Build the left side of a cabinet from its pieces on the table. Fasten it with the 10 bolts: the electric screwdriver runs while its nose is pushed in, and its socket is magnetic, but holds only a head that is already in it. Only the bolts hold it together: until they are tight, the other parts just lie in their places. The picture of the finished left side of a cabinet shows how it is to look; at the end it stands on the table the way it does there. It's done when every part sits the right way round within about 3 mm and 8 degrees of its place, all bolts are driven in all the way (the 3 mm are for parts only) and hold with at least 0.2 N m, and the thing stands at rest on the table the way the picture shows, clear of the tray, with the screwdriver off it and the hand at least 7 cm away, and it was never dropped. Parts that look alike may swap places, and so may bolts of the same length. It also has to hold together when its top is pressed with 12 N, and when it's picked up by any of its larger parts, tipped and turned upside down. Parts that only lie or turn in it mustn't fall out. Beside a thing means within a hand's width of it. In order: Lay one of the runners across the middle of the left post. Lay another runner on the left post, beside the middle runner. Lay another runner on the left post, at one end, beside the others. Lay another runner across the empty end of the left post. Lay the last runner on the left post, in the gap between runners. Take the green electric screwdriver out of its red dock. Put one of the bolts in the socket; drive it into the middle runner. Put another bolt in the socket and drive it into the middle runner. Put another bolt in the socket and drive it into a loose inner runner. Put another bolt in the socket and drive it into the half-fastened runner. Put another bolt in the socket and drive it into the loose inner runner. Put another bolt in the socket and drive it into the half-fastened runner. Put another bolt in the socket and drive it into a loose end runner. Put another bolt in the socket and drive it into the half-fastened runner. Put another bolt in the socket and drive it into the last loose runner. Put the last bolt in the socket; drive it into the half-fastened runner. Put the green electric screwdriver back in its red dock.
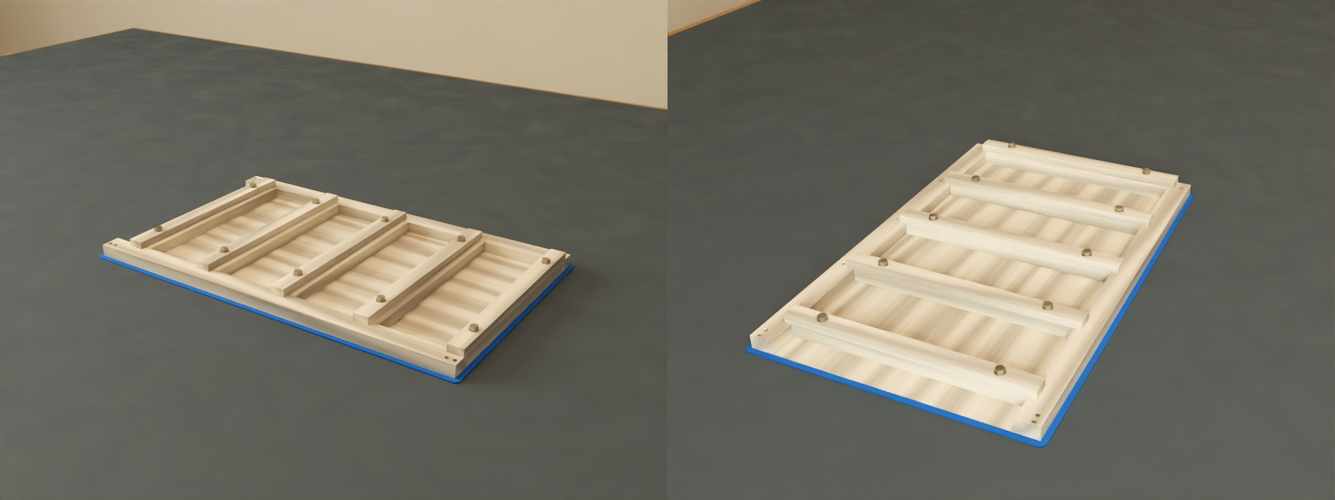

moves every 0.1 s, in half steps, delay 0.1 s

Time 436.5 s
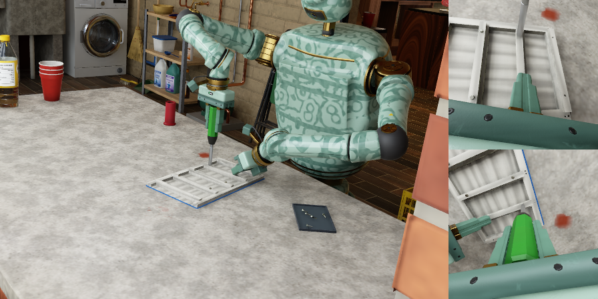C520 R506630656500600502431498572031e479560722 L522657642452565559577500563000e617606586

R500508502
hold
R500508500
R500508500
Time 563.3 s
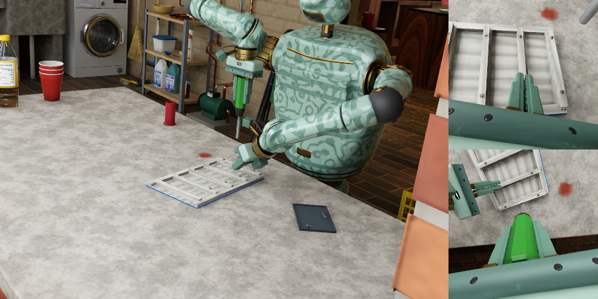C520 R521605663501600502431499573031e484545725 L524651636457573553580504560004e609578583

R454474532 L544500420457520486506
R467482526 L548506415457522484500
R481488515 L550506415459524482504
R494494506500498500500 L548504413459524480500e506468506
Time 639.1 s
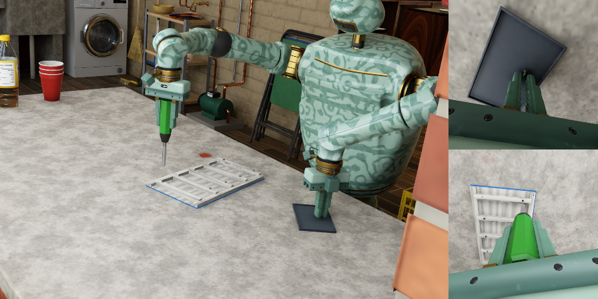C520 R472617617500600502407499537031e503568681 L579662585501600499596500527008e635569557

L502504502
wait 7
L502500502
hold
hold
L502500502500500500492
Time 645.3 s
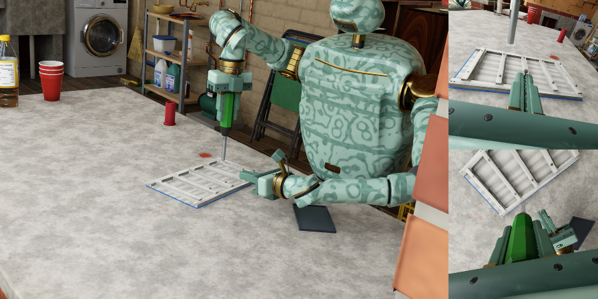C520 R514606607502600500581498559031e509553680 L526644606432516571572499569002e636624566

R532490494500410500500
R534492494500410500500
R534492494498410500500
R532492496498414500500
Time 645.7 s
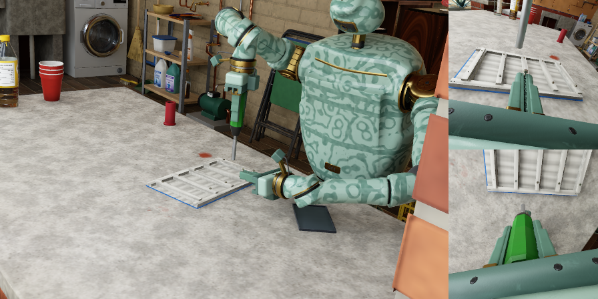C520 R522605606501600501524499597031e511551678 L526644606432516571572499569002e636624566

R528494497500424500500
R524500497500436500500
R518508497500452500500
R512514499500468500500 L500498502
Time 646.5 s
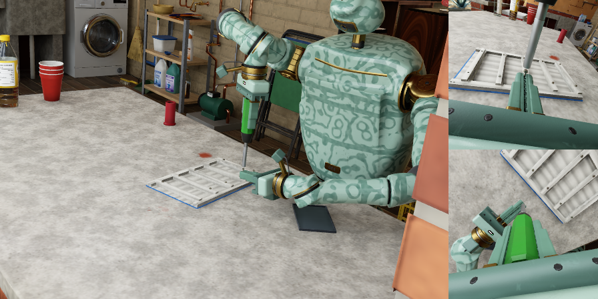C520 R528609605501600502468499595031e512552676 L526644606432516571572499569002e636624566

hold
L500498500
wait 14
R502498500
R502502500
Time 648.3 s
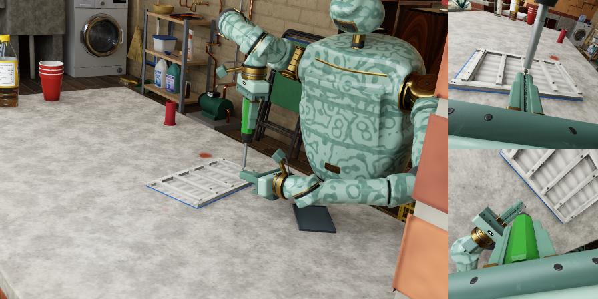C520 R528609605501600502468499595031e512552676 L526644606432516571572499569002e636624567

R502504502
R502506502
R502506502
R502506502
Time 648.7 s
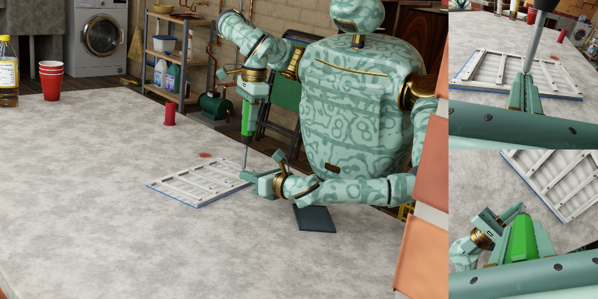C520 R528610605501600502468499595031e512553676 L526644606432516571572499569002e636624566

hold
R500504502
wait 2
R502504502
hold
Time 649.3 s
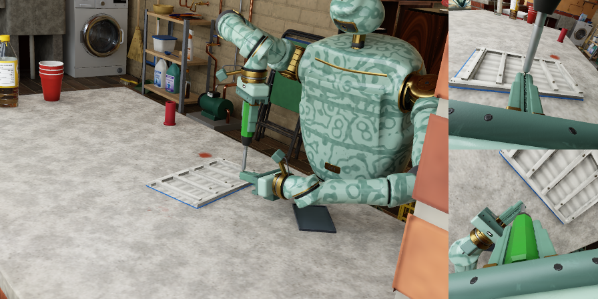C520 R528611605501600501468499595031e512553676 L526644606432516571572499569002e636624566

hold
R502506502
hold
hold
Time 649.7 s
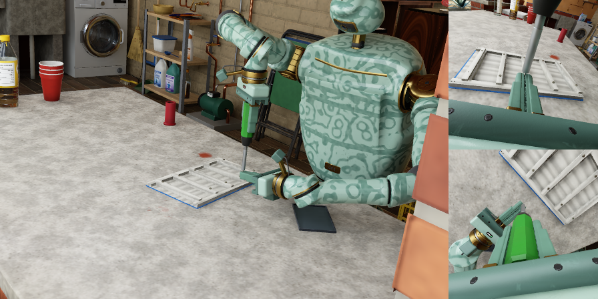C520 R528611605500600502468499595031e512553676 L526644605432516571572499569001e636624566

hold
hold
hold
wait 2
R502498502
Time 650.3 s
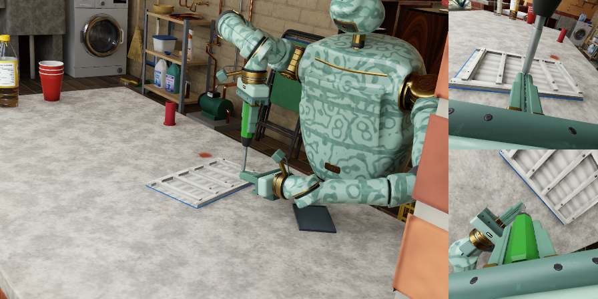C520 R528611605500600502468499595031e512553676 L526644606432516571572499569001e636624566

R502490500
R502490500
hold
hold
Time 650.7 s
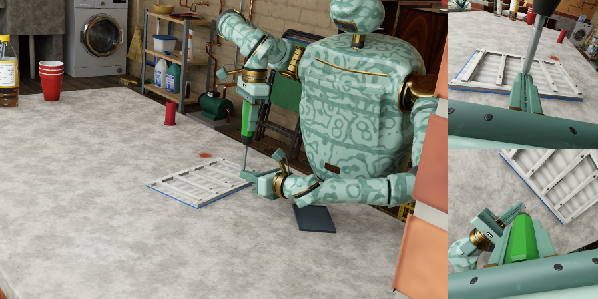C520 R528610605500600502468498595031e512553676 L526644606432515571572500569001e636624566

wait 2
R502494502
L500502502500500500514
L500502502500500500511
hold
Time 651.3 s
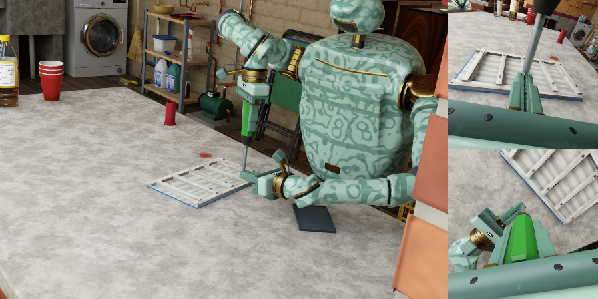C520 R528610605500600502468499595031e512553676 L526644606432515571572499569015e636624567

hold
hold
hold
hold
R502488502
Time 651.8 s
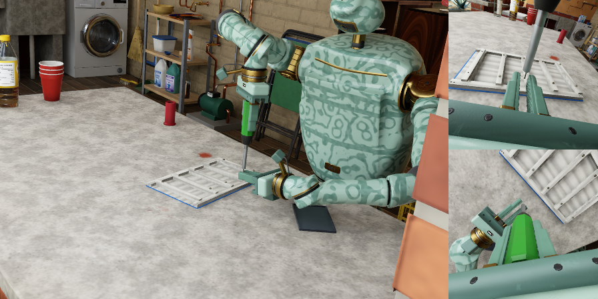C520 R528610605501600502468499595031e512553676 L526644606432515571572499569012e636624567

R502478502
R502476500
R502480500
hold
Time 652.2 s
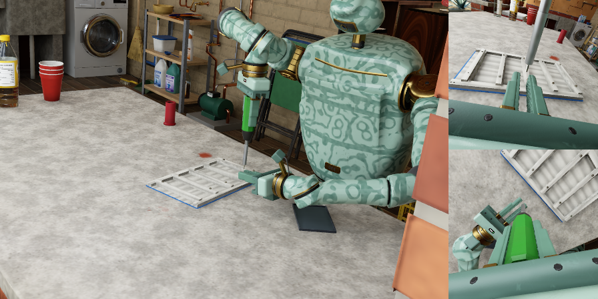C520 R528606605501600502468499595031e513551676 L526644606432515571572499569012e636624567

R500494502
R500496502
hold
hold
hold
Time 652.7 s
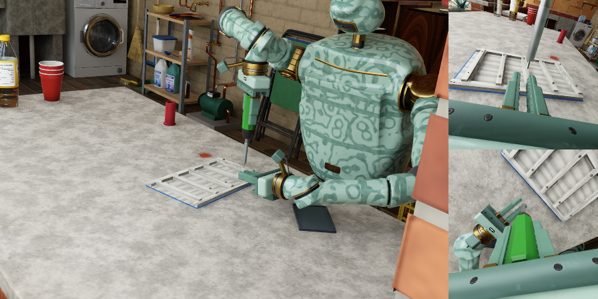C520 R528606605501600502468499595031e513550676 L526644606432515571572499569012e636624567

hold
hold
hold
hold
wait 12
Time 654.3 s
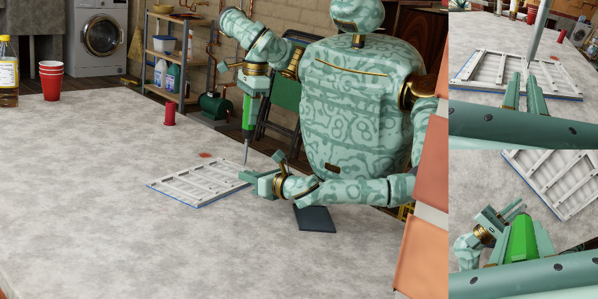C520 R528606605501600502468499595031e513550676 L526644606432515571572499569012e636624567

hold
hold
hold
hold
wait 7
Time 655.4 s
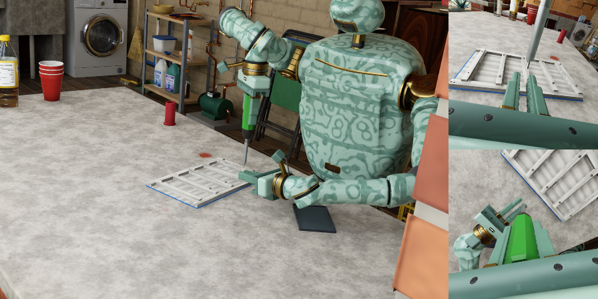C520 R528606605501600502468499595031e513550676 L526644606432515571572499569012e636624567

hold
hold
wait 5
R496496500 L506498498
R488492497 L515500489
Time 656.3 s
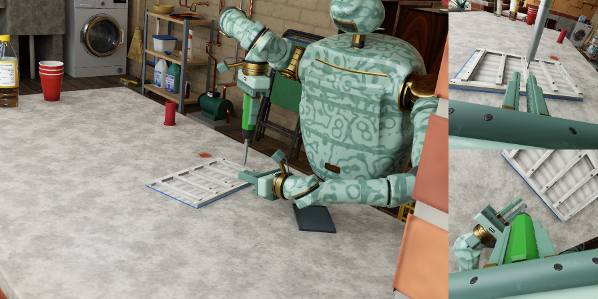C520 R527606605501600502468499595031e513550676 L526644605432515571572499569012e636624567

R470496494 L511506489492500492503
R445510487 L490514507477504479500
R425520482 L467518526464506470492e435414479
R419524480 L454520540458508464500
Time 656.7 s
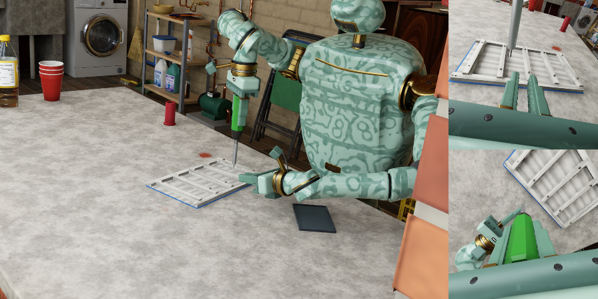C520 R516608602501600502468499595031e513553674 L524647607437535569574500568002e630614563

R419526480 L456524540458508464495
R419528482 L464532532464506470500
R429532484 L475532521475504479500
R449540487 L489526511487502491500
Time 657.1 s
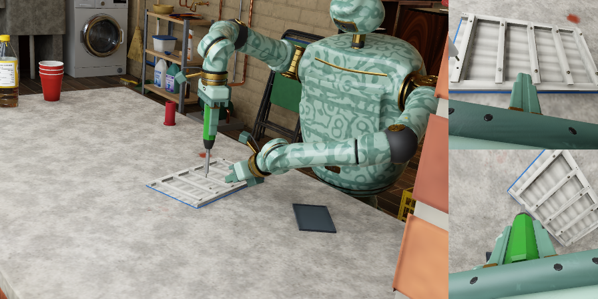C520 R499615597501600502468499595031e514561668 L515654614451564559577499564000e612599567

R472540493 L498518502
R490532499
R500518502 L502498502500500500500
R502506502
